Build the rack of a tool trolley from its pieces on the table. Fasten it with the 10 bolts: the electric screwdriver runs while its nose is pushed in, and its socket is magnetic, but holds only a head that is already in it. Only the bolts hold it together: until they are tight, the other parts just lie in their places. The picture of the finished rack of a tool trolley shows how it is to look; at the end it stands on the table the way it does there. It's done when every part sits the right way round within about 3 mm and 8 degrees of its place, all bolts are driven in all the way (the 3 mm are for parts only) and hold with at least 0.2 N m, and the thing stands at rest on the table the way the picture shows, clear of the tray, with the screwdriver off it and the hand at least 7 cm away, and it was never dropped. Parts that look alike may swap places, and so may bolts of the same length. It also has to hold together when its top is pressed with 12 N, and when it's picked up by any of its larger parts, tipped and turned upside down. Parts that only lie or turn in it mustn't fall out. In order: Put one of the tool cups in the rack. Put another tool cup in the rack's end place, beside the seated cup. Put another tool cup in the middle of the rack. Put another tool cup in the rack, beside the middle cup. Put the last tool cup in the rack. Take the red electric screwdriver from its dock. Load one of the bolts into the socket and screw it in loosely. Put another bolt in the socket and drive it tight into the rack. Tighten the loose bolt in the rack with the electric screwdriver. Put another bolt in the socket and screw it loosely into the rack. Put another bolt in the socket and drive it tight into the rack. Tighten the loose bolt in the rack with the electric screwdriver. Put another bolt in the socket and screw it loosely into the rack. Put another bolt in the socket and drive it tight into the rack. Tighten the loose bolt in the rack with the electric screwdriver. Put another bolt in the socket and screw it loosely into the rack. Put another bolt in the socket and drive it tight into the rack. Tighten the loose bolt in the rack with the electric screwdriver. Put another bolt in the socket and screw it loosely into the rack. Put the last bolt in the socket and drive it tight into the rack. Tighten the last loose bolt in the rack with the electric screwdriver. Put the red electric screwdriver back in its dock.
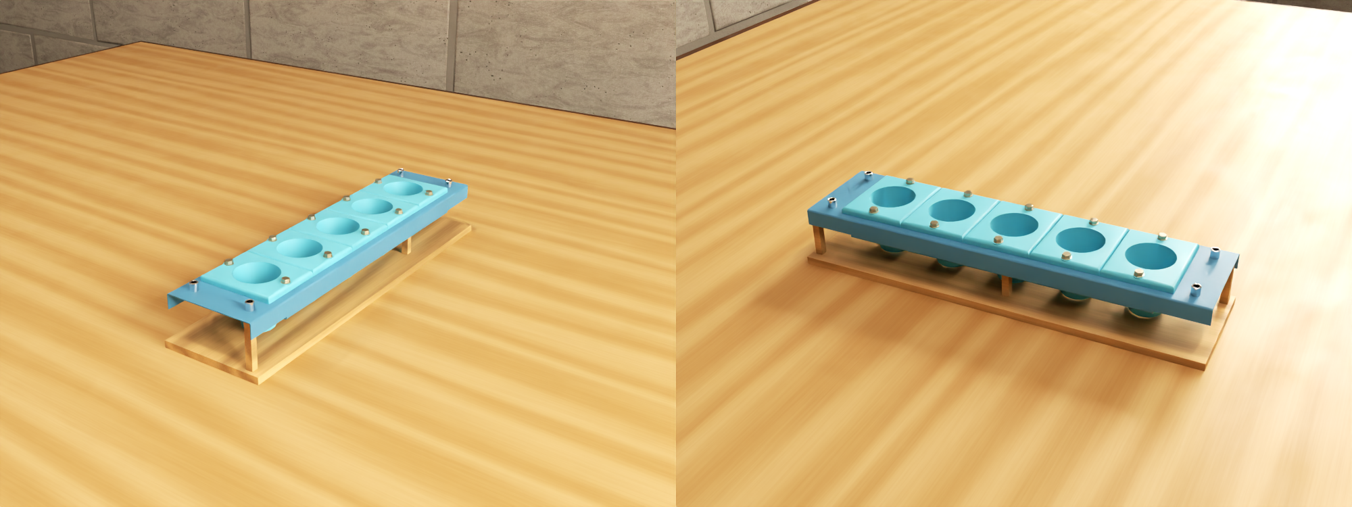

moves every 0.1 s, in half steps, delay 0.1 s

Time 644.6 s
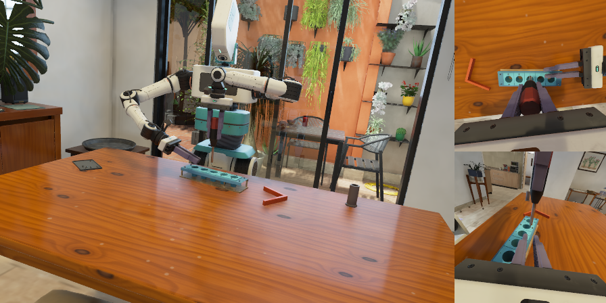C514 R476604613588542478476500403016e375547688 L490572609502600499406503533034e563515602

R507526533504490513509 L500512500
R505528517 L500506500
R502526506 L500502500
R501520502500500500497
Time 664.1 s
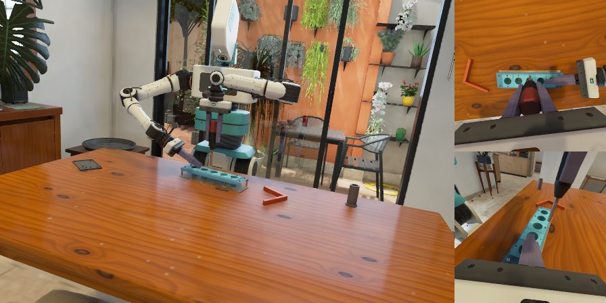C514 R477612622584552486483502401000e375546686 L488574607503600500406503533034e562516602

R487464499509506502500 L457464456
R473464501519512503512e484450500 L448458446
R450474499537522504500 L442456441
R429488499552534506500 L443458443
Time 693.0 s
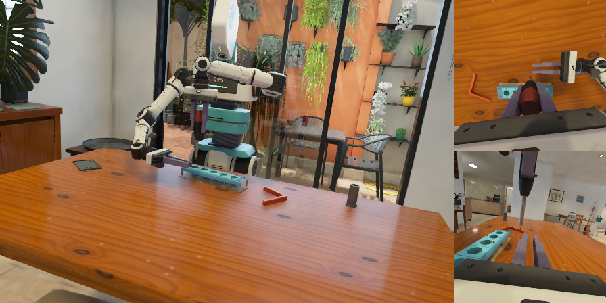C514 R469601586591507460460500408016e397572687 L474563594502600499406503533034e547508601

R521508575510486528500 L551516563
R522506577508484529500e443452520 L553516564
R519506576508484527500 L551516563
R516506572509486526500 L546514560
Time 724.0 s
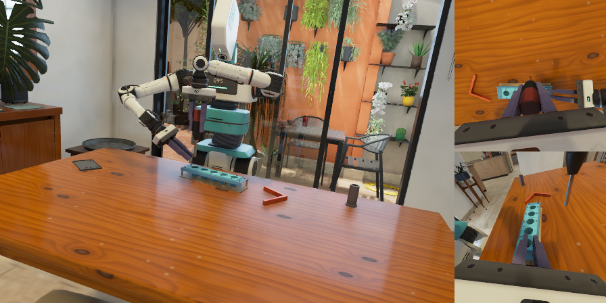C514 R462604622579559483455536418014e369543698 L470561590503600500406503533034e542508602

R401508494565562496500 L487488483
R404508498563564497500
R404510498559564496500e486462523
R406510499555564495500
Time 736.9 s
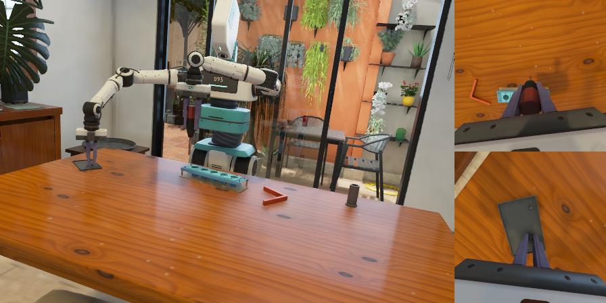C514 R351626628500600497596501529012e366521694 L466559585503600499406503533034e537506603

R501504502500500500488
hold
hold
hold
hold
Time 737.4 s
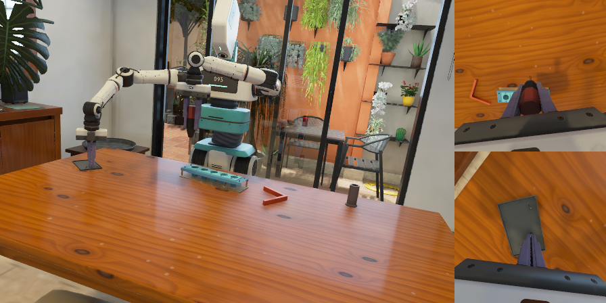C514 R351626628499600497596501529002e366521694 L466559586503600499406503533034e537506603

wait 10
R500498500
R500490500
R506476498498494499500
R513464494497488497500
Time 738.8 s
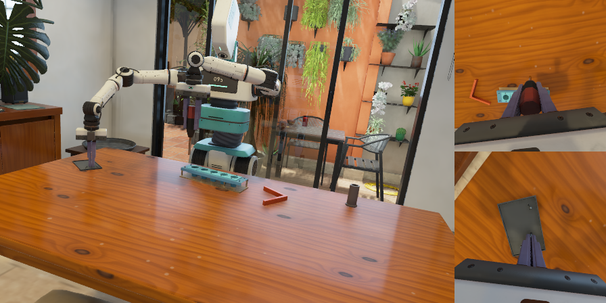C514 R351625629500600497596501529002e366521694 L466559585503600499406503533034e537506603

R528464488493472491500
R545470483489454484500
R562480476484440480500
R573488471478428479500
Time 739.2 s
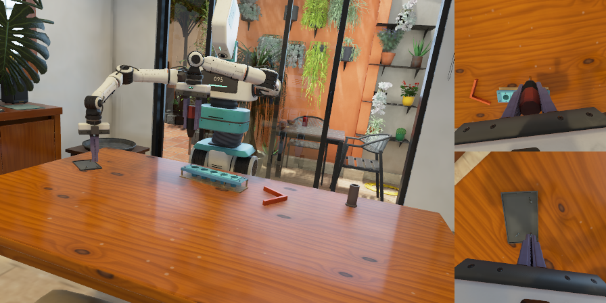C514 R357618627507599493587497549002e365518698 L466559586503600499406503533034e537506603

R575494471472424481500
R572494474470428481500e500512506
R574494473466428482500
R577492470460426484500
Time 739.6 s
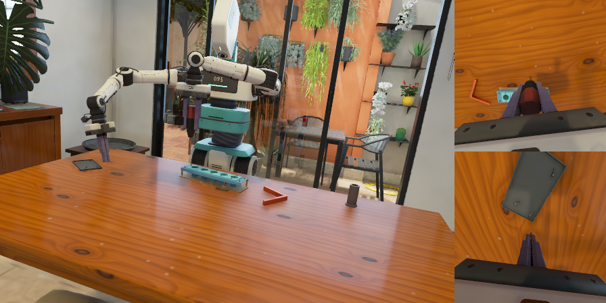C514 R374615622528595484548501588002e364521700 L466559586503600499406503533034e537505603

R577492470454428486500
R577488470451430487500
R577488470447432490500
R579488470444434493500
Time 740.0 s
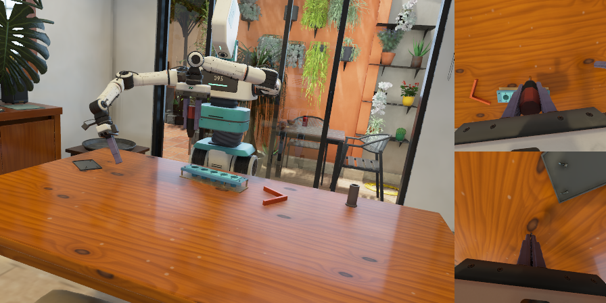C514 R391613616549584475497530595002e365526700 L466559586503600499406503533034e537505603

R579488470440436494500
R579488472436440495500
R577488472432444496500
R577486472431448498500
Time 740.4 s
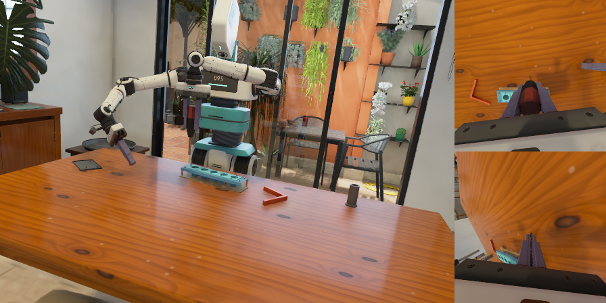C514 R407611610566568470459567562002e367535700 L466559585503600499406503533034e537505603

R575486471427452500500
R575486471425456500500
R575488473422460503500e524552489
R575486473420464504500
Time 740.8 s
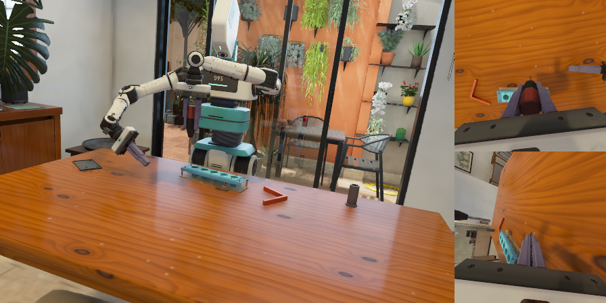C514 R424609603579550465447585501002e372546698 L466559586503600499406503533034e537505603

R574484473418468504500
R572486474418474504500
R570488474419480506500
R568486477421484506500
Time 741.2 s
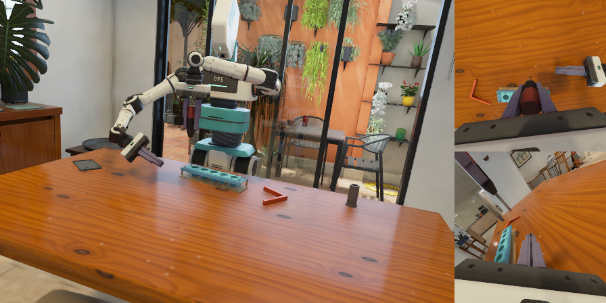C514 R440606595587529461452564440002e380558695 L466559586503600499406503533034e537506603

R568486477425488506500
R568488475429492505500
R563488474443496504500
R556490478461498503500
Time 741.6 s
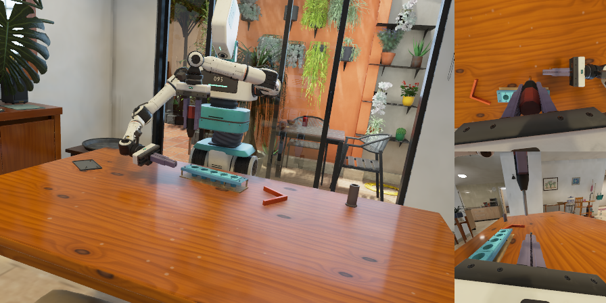C514 R455603588591509458457518411002e393570690 L466559586503600499406503533034e537506603

R545492481480500503500
R537496483
R528496488
R517496493500500500500
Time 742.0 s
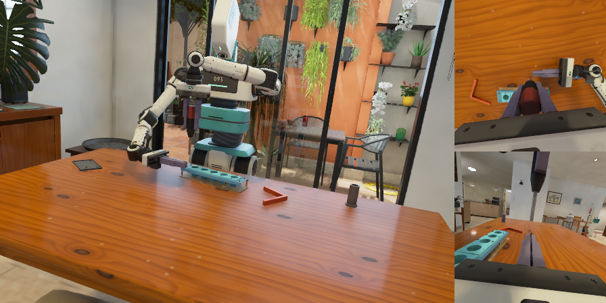C514 R465601584591503458458501409002e400573686 L466559586503600499406503533034e537506603

R507498496
hold
hold
hold
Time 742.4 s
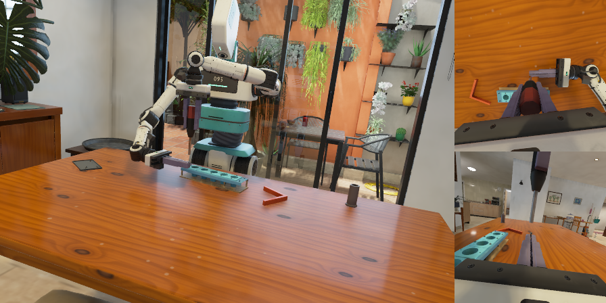C514 R468600582591503458458501409002e401573685 L466559586503600499406503533034e537506603

hold
R500500500500500500509
hold
hold
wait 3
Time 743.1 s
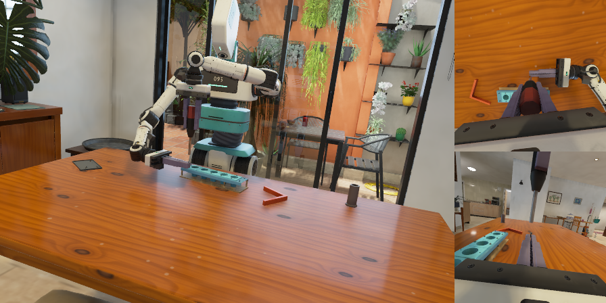C514 R468600582591503458458501409002e401573685 L466559586503600499406503533034e537506603

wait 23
L500500500
L498508499
L497516497
L497518497
L498518499
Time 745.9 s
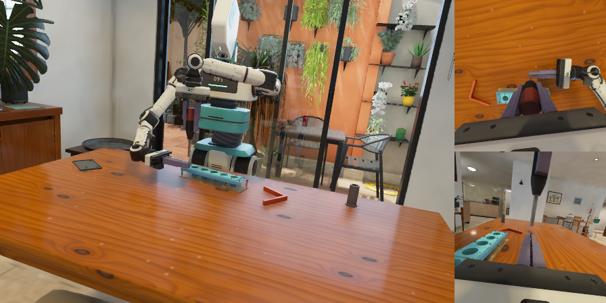C514 R468600582591503458458501409002e401573685 L466561585503600499406503533034e537507603

L498514501
R501498502 L500508500
L500504500
L500504500
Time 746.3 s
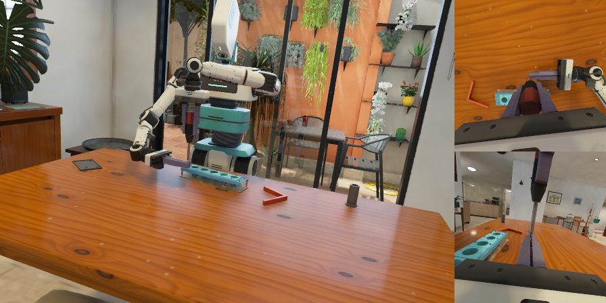C514 R468600583591503458458501409002e401573685 L465565585503600499406503533034e537508603

L500506500
L500506500
L500508500
L502510499
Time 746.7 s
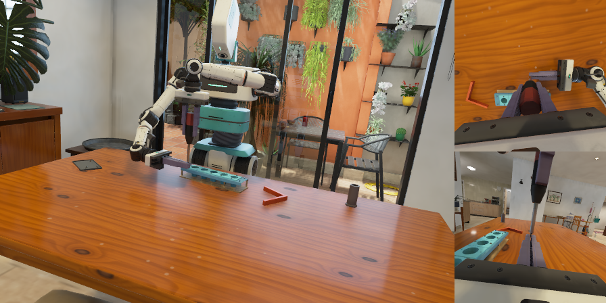C514 R468601583591504458458501409003e401573685 L465566585503600500406503533034e537509603

L500508500
R500494500498500499509 L502504499
L502498499
L504496499
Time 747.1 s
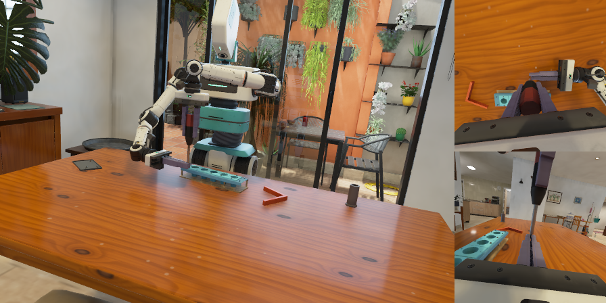C514 R468601583591504458458501409003e401573685 L465567585503600500406503533034e537510603

L506496498
hold
R500498500 L502502499
L500506500
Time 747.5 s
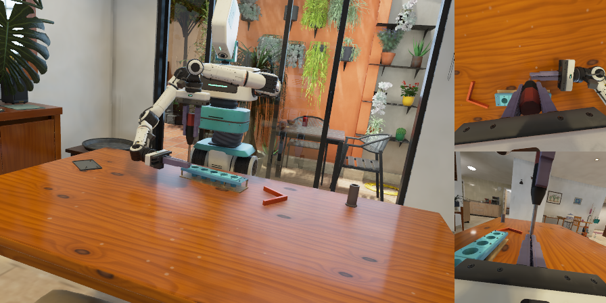C514 R468600583591503458458500409003e401573685 L466566584502600499406502533034e538509602

R500498500499500498500 L500508500
L502510499
L502510499
L502510499
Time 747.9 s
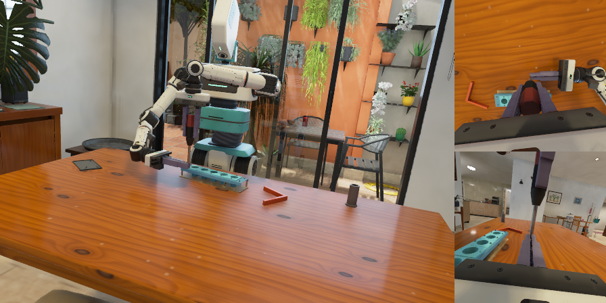C514 R468601583591503458458501409003e401573685 L466567584502600500406502533034e537510602

hold
hold
hold
hold
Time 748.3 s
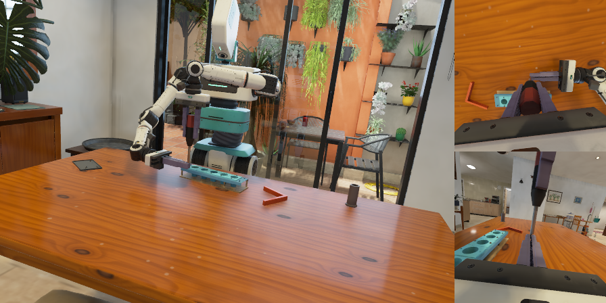C514 R468601583591504458458501409003e401573685 L466567584502600499406502533034e538510602

hold
hold
hold
hold
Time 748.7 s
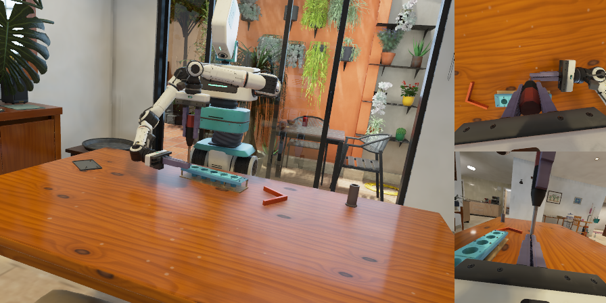C514 R468601583591503458458501409003e401573685 L466567584502600499406502533034e538510602

hold
L502506501
L502506501
hold
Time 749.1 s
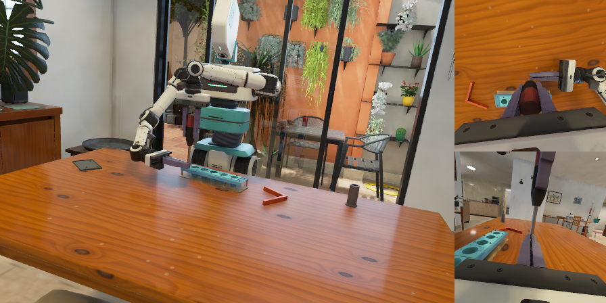C514 R468601583591503458458501409003e401573685 L466567584502600499406502533034e538510602

hold
hold
L504508501
hold
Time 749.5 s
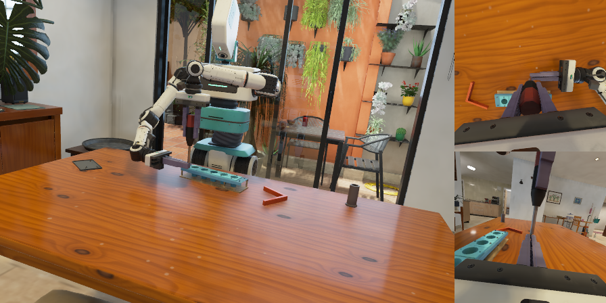C514 R468601583591503458458501409002e401573685 L466567584502600499406503533034e538510602

hold
L502506499
hold
hold
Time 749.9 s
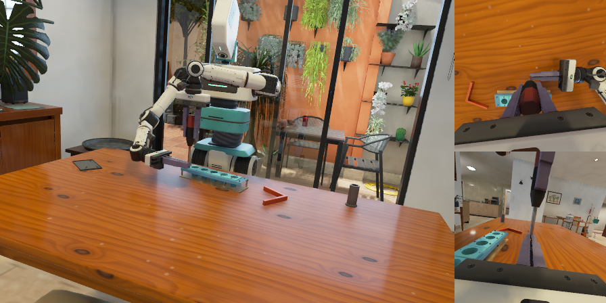C514 R468601582590503457457501410003e401573685 L466567584502600500406502533034e538510602

hold
hold
hold
hold
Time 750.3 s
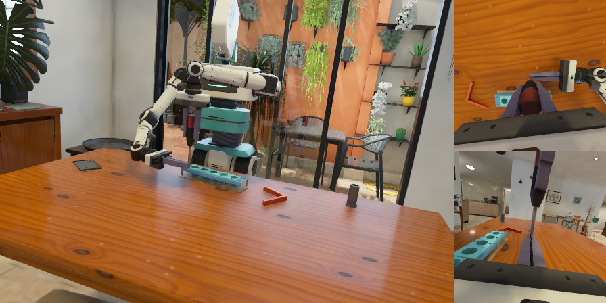C514 R467601582590504457457501410003e401573685 L466568584503600500406503533034e538510602

R500496500499498498500
hold
R502496501498500499514
R502496501499500498514
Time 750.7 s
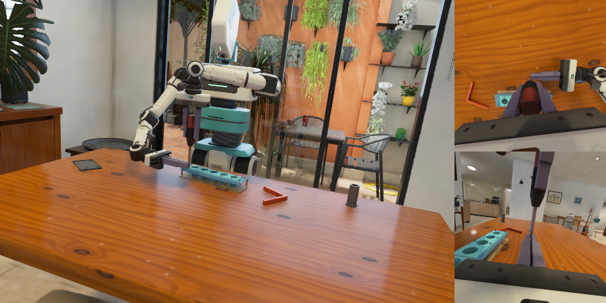C514 R467601582591504458458501409002e401573685 L467568584503600499406503533034e538510602

R500496500499500498500
hold
hold
L499506504
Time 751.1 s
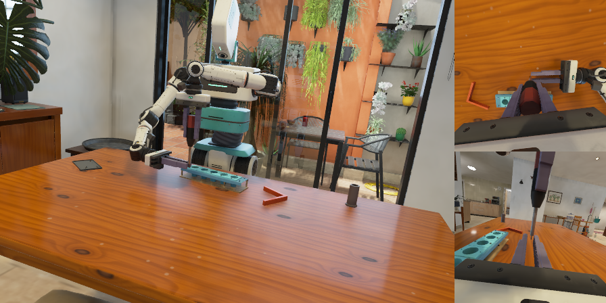C514 R468600582591503458458500409016e401573685 L467568584503600499406503533034e538510602

L498496501
R501504502
hold
hold
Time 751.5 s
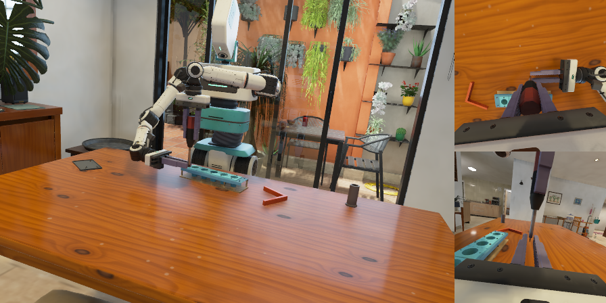C514 R468600582591503458458501409016e401573685 L466569584503600499406503533034e538511602

hold
hold
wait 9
L500494500
L500488500
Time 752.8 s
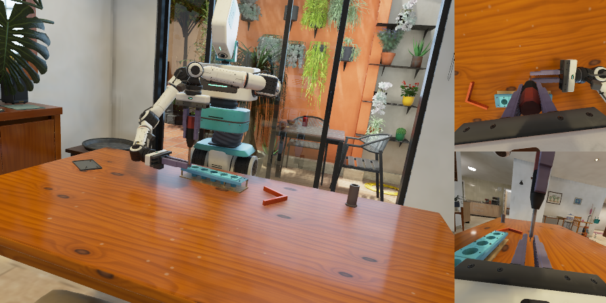C514 R468600583591503458458501409016e401573685 L466569584503600499406503533034e538511602

L500476500
L501464502
L501462502
L500470500
